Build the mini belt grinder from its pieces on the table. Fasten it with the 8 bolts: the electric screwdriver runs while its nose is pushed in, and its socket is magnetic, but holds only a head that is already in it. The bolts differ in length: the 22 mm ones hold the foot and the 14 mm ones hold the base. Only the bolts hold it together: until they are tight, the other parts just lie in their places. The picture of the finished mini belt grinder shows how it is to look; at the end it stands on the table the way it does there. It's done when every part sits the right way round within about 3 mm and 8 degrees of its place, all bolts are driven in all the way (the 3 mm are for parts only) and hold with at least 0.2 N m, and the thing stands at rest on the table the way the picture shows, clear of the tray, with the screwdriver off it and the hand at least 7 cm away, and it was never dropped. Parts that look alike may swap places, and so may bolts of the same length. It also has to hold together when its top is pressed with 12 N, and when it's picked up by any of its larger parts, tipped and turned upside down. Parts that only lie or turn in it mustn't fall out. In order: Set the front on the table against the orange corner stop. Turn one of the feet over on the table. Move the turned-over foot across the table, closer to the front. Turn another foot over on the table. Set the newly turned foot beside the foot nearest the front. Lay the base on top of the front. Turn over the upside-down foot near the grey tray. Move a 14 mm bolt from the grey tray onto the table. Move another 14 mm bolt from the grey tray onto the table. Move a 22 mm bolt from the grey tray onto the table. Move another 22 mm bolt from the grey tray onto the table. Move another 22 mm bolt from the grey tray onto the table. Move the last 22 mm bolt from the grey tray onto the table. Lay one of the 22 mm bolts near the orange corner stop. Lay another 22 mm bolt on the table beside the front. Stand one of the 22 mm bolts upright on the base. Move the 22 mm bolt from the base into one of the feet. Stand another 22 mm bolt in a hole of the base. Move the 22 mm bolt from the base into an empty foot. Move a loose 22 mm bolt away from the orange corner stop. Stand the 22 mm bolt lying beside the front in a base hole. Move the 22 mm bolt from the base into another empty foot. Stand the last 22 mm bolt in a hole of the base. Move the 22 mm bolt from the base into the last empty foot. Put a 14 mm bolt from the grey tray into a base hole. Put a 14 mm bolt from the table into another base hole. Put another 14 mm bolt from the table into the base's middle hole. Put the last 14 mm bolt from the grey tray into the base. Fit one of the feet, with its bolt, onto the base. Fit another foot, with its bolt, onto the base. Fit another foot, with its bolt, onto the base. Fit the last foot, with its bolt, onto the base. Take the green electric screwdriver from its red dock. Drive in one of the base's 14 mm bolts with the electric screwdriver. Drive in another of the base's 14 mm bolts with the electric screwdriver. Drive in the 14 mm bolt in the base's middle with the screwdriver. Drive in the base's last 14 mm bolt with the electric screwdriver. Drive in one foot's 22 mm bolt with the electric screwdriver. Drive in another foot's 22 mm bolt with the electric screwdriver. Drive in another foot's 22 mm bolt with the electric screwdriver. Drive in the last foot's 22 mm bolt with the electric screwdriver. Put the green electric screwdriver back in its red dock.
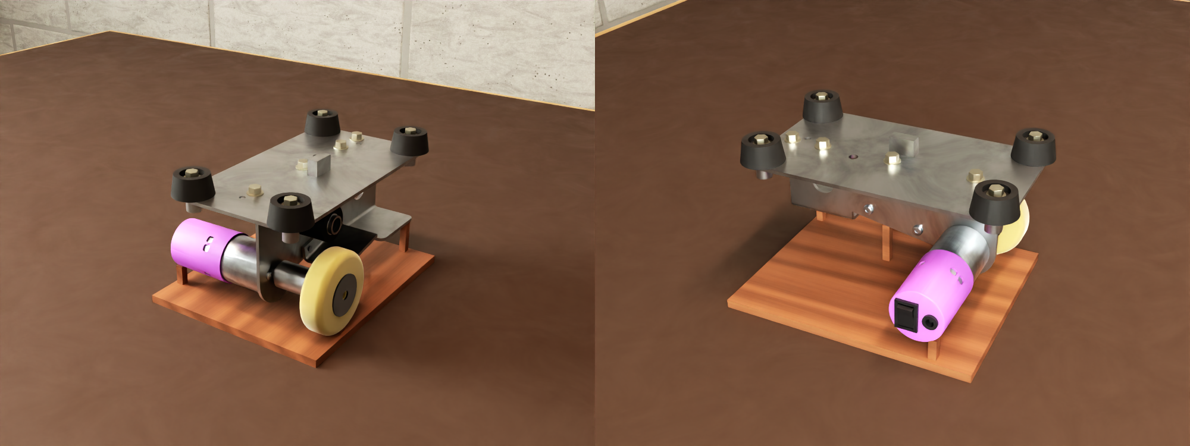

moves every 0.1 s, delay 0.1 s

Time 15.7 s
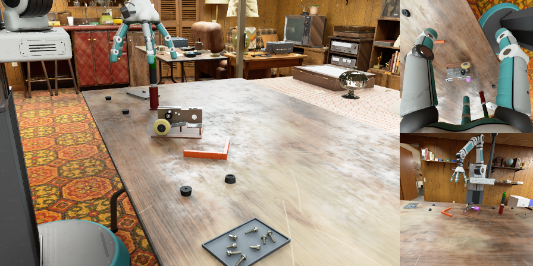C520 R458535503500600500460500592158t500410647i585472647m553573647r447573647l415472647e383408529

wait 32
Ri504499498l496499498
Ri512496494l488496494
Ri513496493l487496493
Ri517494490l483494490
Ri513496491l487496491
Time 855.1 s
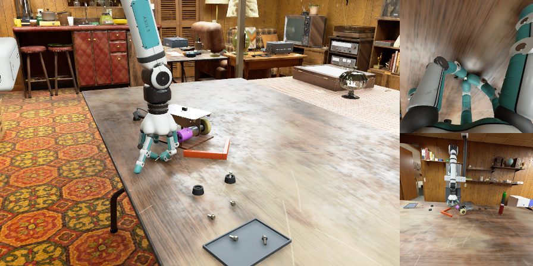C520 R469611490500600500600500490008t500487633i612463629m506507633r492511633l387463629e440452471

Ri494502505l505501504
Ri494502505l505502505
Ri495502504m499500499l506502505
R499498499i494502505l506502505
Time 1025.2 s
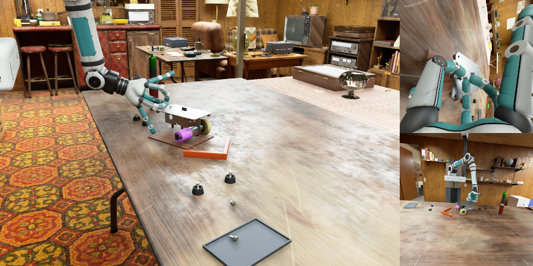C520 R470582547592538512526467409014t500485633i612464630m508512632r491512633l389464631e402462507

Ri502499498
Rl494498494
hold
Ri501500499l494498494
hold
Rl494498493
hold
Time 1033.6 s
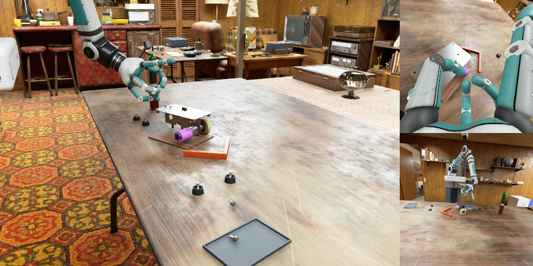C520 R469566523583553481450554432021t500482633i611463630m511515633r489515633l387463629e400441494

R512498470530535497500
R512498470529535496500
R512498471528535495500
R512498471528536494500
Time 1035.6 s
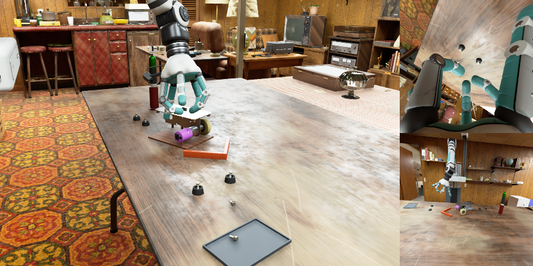C520 R493567463516591462597492523021t500482633i611463630m511515633r489515633l387463629e427429458

R510503473512543489500
R510507475511543490500
R509513476510543491500
R508519478510544492500
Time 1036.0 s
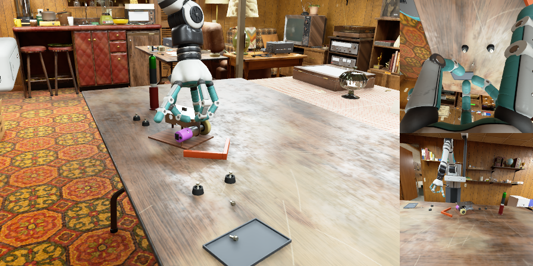C520 R497569452508595470588479458021t500482633i611463630m511515633r489515633l387463629e431430450

R507522479509544493500
R507521479508544494500
R506521478508544494500
R507522479507545494500
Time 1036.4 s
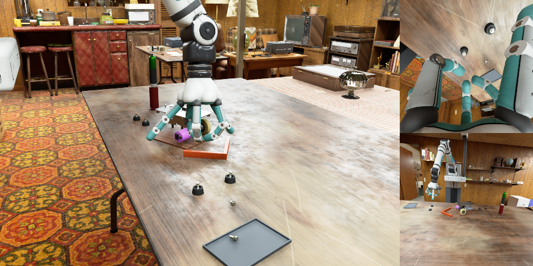C520 R500579444501598480541481411021t500482633i611463630m511515633r489515633l387463629e439435444

R507522480507545495500
R508521480506545495500
R508522480506545495500
R507523480506544496500
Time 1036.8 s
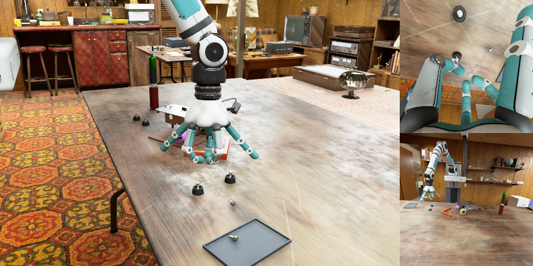C520 R504587436498599489482489402021t500482633i611463630m511515633r489515633l387463629e446442436

R506521482505541497500
R504518484504537497500
R503513488503528497500
R502508491502519498500
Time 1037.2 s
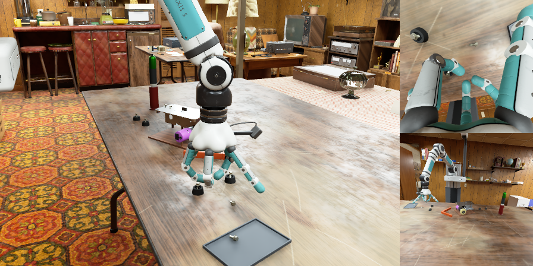C520 R507598428499600498425498434021t500482633i611464630m511515633r489515633l387463629e451449430

R500504495501511499500
hold
hold
hold
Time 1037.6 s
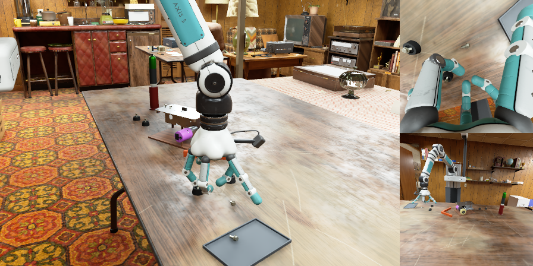C520 R507599427500600500416500445021t500482633i611463630m511515633r489515633l387463629e452451427

hold
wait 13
R502501499
R507503498
R513506496
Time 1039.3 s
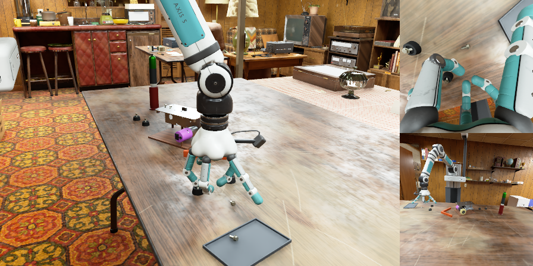C520 R508600426500600500417500445021t500482633i611463630m511515633r489515633l387463629e452451427

R517510494
R520512493
R520512494
R515512496
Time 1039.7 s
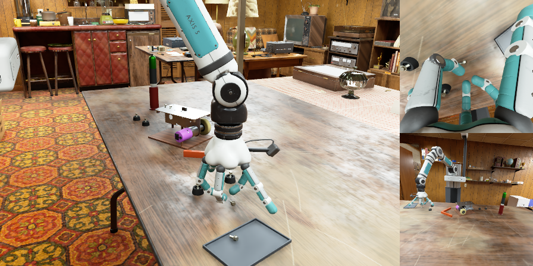C520 R516604424500600500417500445021t500482633i611463630m511515633r489515633l387463629e455458426

R508512498
R502510499
R500506500
R499504500
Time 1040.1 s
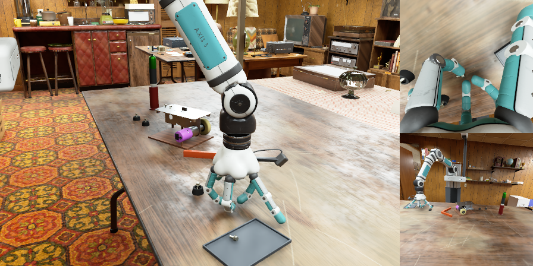C520 R520609424500600500417500445021t500482633i611463630m511515633r489515633l387463629e458465426

hold
hold
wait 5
R499500500
hold
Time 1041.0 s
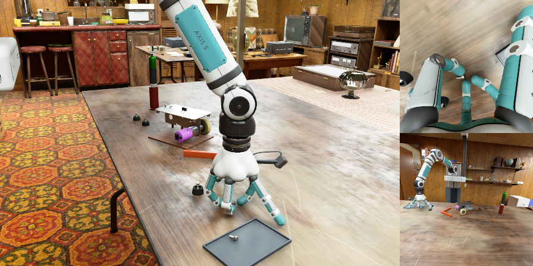C520 R520610424500600500417500445021t500482633i611463630m511515633r489515633l387463629e458466426

R499500500
Rt500501500i501500499m499499500r501499500
Rt500505500m497496500r503496500
R500500500
Rt500505500m497496500r503496500
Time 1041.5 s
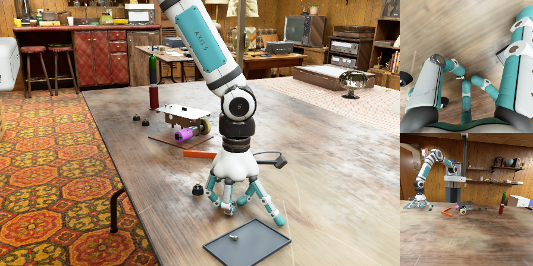C520 R520611424500600500417500445018t500483633i611464631m510514633r490514633l387463629e459466426

R499500500t500505500m497496500r503496500
Rt500505500m497496500r503496500
Rt500499500m497496500r500500499
Rt500498500m497495500r500501500
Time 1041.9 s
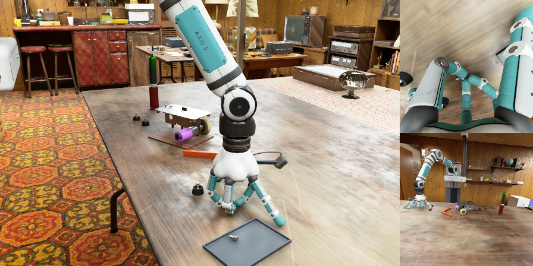C520 R520611424500600500417500445007t500489633i610464632m507509633r493510633l387463629e459466426

Rm496495501
Rt500501499m499500499r501499499
Rt500504498i501500499m499500498r502498498l503501503
Ri498501501l506502505
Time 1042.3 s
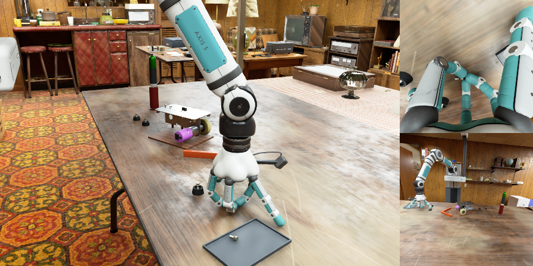C520 R520611424500600500417500445005t500488633i610464632m504504633r492510633l387463629e459466426

R499499500i497501502
R499496500i498501502r502498499l505502504
R499496500i499500501l506502505
R499497500l506502505
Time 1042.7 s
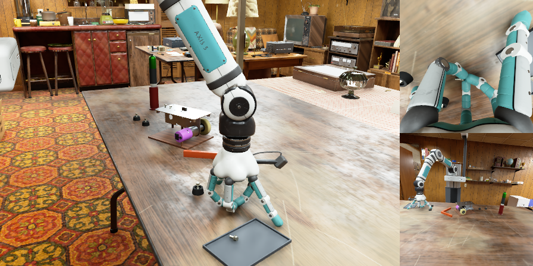C520 R520611424500600500417500445004t500490631i607465635m505505632r492510632l392465633e458466426

Rl505502504
Ri499500500l503501502
hold
hold
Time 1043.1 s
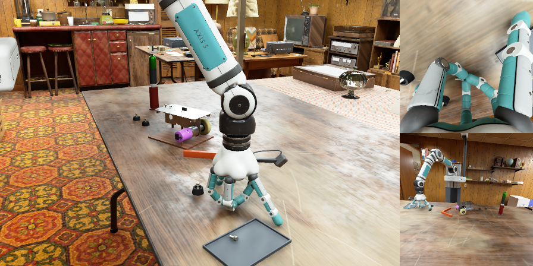C520 R520610424500600500417500445004t500490631i606466636m505505632r492510633l397467638e458465426

Ri496501503l503501502
Ri495502504
hold
Ri497501502
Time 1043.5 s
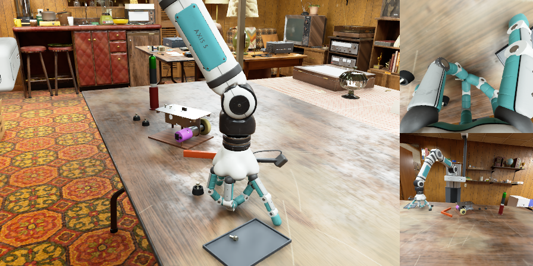C520 R520610424500600500417500445004t500490631i603466637m505505632r492510633l398467638e458465426

Ri498501501
hold
Ri498501501
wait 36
R499496500
R499492500
R500487502500497500500
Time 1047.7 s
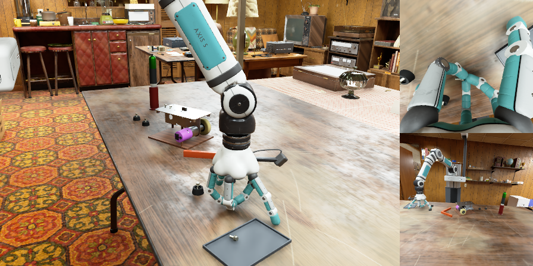C520 R520609424500600500417500445004t500490631i600468639m505505632r492510633l399467639e458465426

R499483504500493500500
R498481507500486500500
R495480510500478501500
R494480512500474501500
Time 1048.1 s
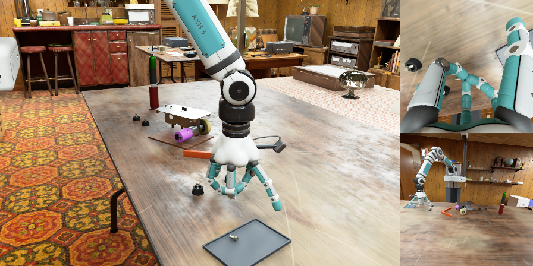C520 R519602426500600500426500433004t500490631i600468639m505505632r492510633l400468639e456460427

R494482512500473500500
R494488512500472500500
R494494512501472500500
R494498512501472500500
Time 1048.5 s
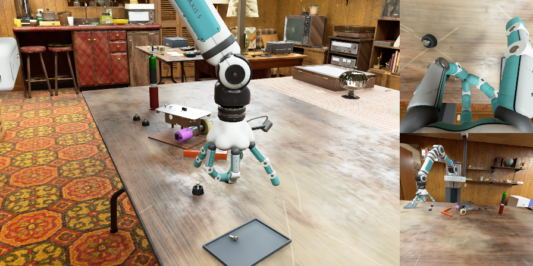C520 R517596431500600500459500409004t500490631i600468639m505505632r492510633l400468639e453454430

R494498511500472500500
R494497511500472500500
R495496511500472500500
R495496512500472500500
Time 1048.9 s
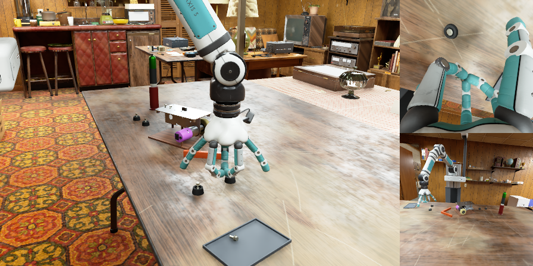C520 R515595436500600500500500400004t500490631i600468639m505505632r492510633l400468639e452452432

R494496512500472499500
R493496511501473497500
R493495511501473495500
R493495511501473494500
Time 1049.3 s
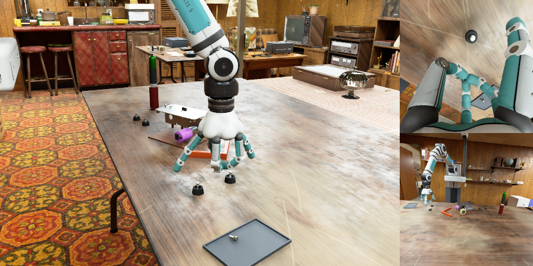C520 R512594441503600501541500409004t500490631i600468639m505505632r492510633l400468639e451449435

R495495511501472494500
R495495511502472495500
R495494512503473495500
R494493512504474494500
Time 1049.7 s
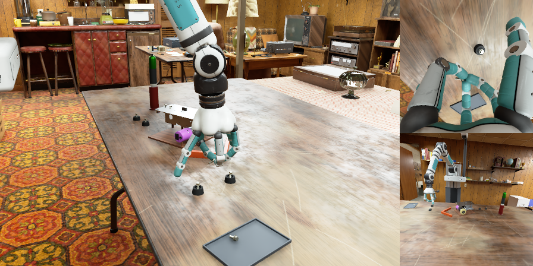C520 R510592446510599506574497433004t500490631i600468639m505505632r492510633l400468639e448445436

R494492512504474494500
R493490515505478493500
R491490519507483493500
R491489521508488493500
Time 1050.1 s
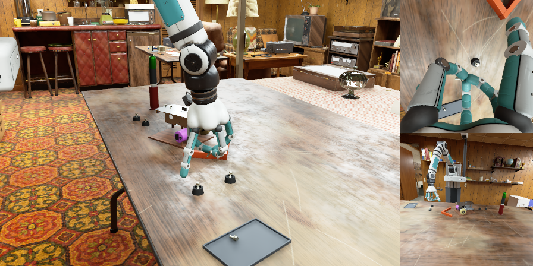C520 R508589453516597517592492461004t500490631i600468639m505505632r492510633l400468639e445441436

R490488521508493493500
R489488520508496493500
R489489520509498494500
R490489521509498494500
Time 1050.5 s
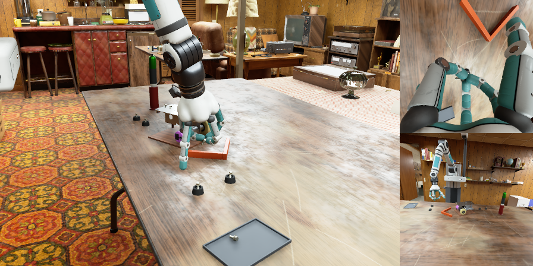C520 R504584463523593530594487469004t500490631i600468639m505505632r492510633l400468639e441437437

R490489523509498493500
R488487525510498492500
R487486525512498491500
R487486526512497491500
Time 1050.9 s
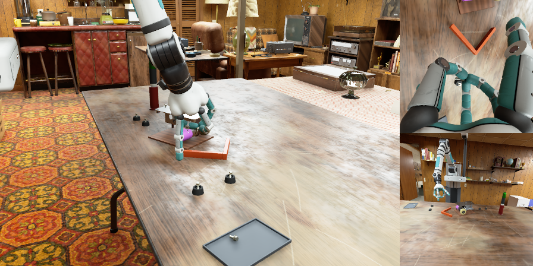C520 R499579473531585543593481469004t500490631i600468639m505505632r492510633l400468639e438433439

R488487526512497491500
R488490527512497492500
R488493527513497492500
R488495528513497491500
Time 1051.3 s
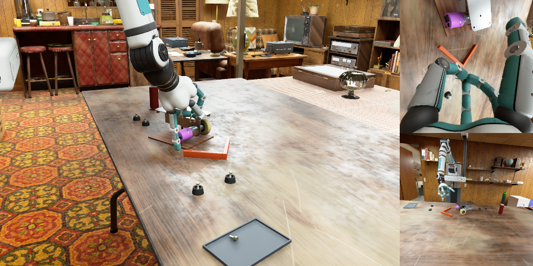C520 R494574486539572558592475469003t500490631i600468639m505505632r492510633l400468639e436432441

R489496528513498491500
R487498529513498492500
R487500529513497492500
R486502529513497492500
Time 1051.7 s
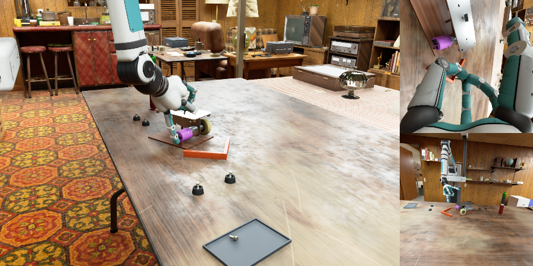C520 R489572499544554571590470467003t500490631i600468639m505505632r492510633l400468639e440437447

R486503529512497492500
R486501530509497494500
R486499532506497497500
R485497531503497499500
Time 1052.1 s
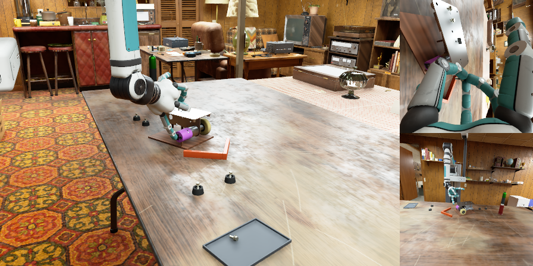C520 R484573512545539580588467466003t500490631i600468639m505505632r492510633l400468639e444447456

R486498529
R493502528500498500500
R500507528500498500500
R506509526
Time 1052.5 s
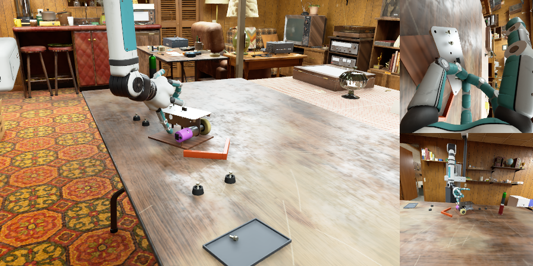C520 R479573524543538582589467468003t500490631i600468639m505505632r492510633l400468639e440448466

R510509523
R509508518
R507507513
R505505509
